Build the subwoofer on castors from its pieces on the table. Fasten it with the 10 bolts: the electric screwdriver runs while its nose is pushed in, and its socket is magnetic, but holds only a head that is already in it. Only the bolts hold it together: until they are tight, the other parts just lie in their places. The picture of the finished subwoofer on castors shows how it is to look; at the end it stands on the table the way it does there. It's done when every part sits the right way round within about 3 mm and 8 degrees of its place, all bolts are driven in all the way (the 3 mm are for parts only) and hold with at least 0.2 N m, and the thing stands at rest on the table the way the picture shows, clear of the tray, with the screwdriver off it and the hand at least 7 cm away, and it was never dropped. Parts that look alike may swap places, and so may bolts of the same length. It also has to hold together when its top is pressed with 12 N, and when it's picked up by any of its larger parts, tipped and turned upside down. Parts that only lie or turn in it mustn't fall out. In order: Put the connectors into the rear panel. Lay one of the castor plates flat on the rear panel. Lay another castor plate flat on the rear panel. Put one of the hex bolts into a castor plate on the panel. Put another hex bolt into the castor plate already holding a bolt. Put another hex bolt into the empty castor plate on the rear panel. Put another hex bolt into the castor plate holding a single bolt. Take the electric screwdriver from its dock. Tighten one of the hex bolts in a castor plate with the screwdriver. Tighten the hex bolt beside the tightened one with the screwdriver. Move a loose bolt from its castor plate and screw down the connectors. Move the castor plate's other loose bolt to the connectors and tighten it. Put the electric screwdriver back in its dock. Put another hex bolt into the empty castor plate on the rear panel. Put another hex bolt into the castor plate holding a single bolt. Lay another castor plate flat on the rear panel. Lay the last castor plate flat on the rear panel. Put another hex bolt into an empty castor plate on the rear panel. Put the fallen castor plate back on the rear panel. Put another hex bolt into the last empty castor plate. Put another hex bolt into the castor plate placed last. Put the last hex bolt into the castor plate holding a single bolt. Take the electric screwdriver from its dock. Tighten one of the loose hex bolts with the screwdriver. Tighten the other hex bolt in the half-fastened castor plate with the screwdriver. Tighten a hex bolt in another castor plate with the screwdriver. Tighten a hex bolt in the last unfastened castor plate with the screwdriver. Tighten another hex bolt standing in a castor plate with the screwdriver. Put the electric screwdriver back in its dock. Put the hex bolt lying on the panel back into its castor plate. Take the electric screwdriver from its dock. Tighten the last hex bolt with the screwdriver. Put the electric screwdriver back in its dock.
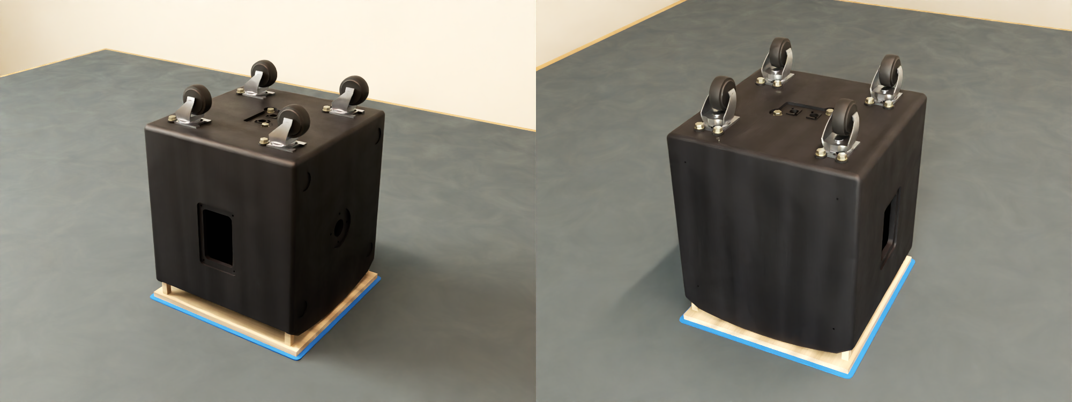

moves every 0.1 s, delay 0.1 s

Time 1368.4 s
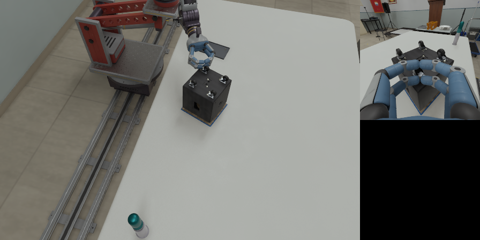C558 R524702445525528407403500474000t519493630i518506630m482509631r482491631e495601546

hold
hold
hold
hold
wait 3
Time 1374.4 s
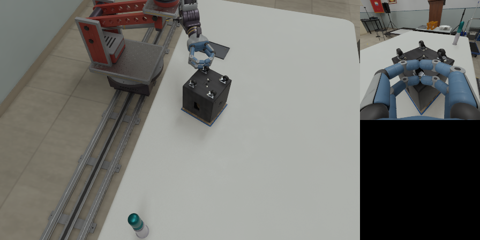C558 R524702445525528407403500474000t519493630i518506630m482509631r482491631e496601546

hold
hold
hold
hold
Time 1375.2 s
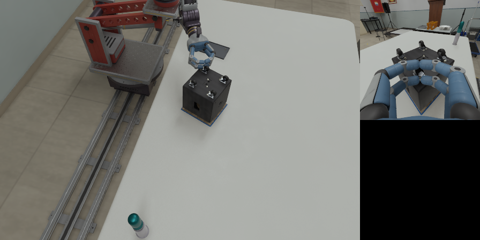C558 R524702445525528407403500474000t519493630i518506630m482509631r482491631e496601546

hold
hold
hold
hold
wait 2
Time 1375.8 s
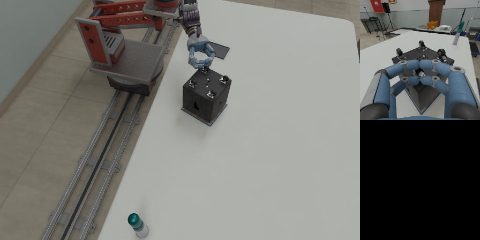C558 R524702445525528407403500474000t519493630i518506630m482509631r482491631e496601546

R500501499
R500502499
hold
R500501500m500497498
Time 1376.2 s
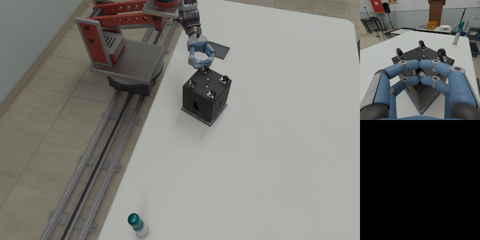C558 R524702445525528407403500474000t519493630i518506630m482509631r482491631e496601546

hold
hold
hold
hold
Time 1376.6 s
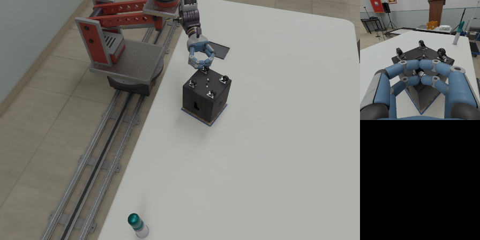C558 R524702445525528407403500474000t519493630i518506630m482509631r482491631e496601546

hold
hold
hold
hold
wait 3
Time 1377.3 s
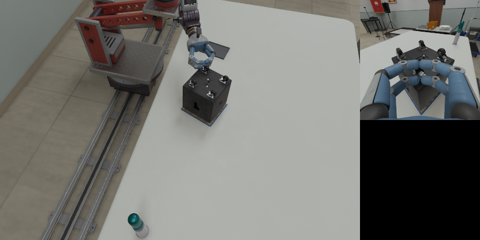C558 R524702445525528407403500474000t519493630i518506630m482509631r482491631e496601546

hold
R500499499
R500498499
hold
R500499500
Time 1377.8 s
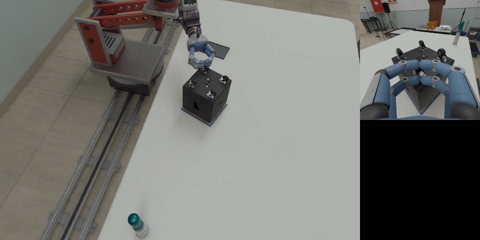C558 R524702445525528407403500474000t519493630i518506630m482509631r482491631e495601546

hold
hold
hold
hold
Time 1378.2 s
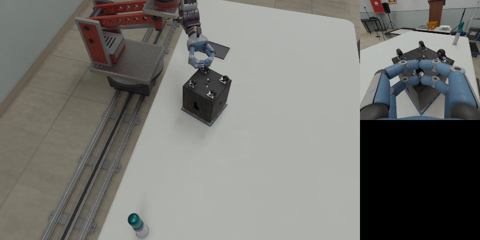C558 R524702445525528407403500474000t519493630i518506630m482508631r482492631e495601546

hold
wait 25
R500499500i500499499m500496498r500503498
R501496500t500501499i500498498m500495497r500504497
R501493501500500501500t500502499i500498499
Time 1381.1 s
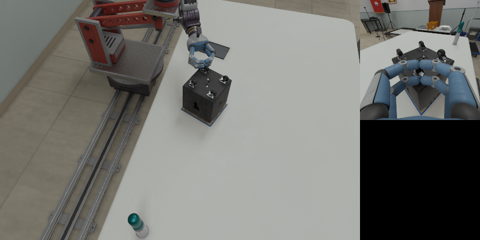C558 R524701445525528407403500474000t519493630i518506629m482508631r482492631e495601546

R501491503501500503500i500498499r500504498
R503492507502499506500i500498499m500496498r500504498
R506499513505498510500
R508507519507496514500
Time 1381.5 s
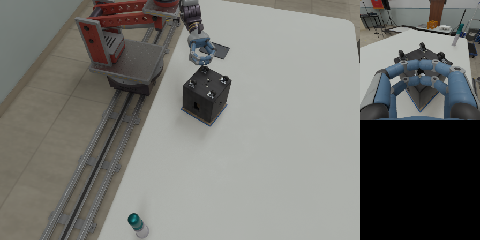C558 R525698447524531408404495474000t519494629i518506629m482507630r482493630e495598550

R510514524508494517500
R512518527509493519500
R513519527510493518500
R513518526510492517500
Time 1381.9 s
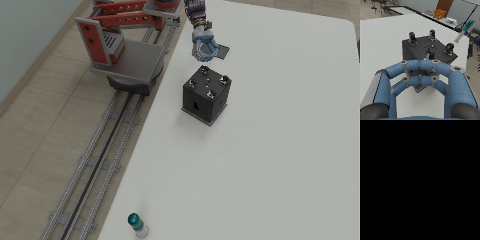C558 R529705457521547414410475464000t519494629i518506629m482507630r482493630e497595556

R512518527510490516500
R513518529511489516500
R514518529511488515500
R514517529511487514500
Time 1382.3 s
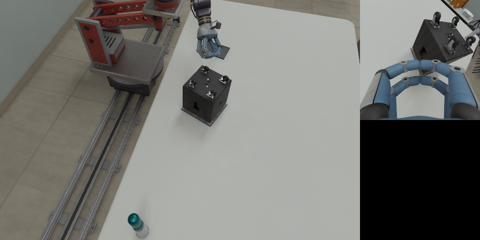C558 R534713469519564425424461448000t519494629i518506629m482507630r482493630e500593560

R514518528511486513500
R514518527511486512500
R514519525512485510500
R514517525512484509500
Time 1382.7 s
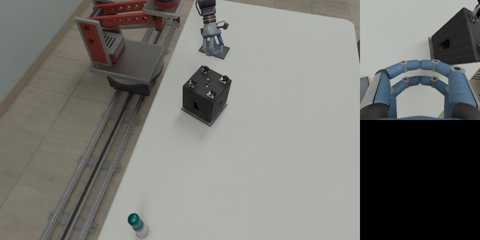C558 R540721481520577440444458428000t519494629i518506629m482507630r482493630e503592563

R513516525511484508500
R513515526511484507500
R511515524511484506500
R510514522511484504500
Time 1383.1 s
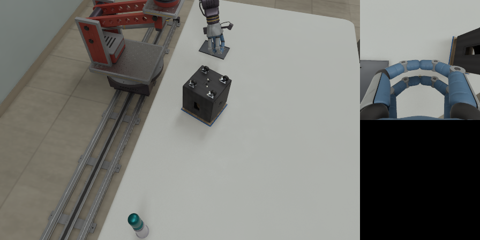C558 R545728493522588458468466412000t519494629i518506629m482506630r482493630e505593562

R511513523511483502500
R513512525511483500500
R514513526510483498500
R514515527510482498500
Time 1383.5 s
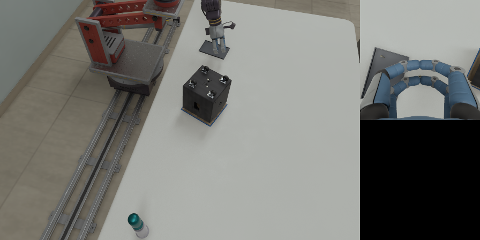C558 R550734503527594477491479403000t519494629i518506629m482506630r482493630e507595560

R512516525510483497500
R511516523510484496500
R509515521509486495500
R508514520508487494500
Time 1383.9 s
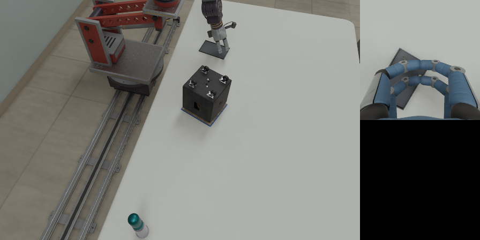C558 R555741514534594498514493401000t519494629i518506629m482506630r482493630e510598556

R505513517506491495500
R504514512504494496500
R502513506502497498500
R501510501
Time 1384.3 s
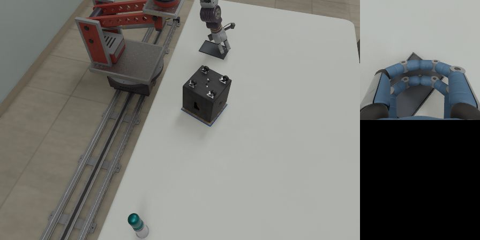C558 R558746521540591509526499403000t519494629i518506629m482506630r482493630e512603551

R500507499
R499504499
hold
hold
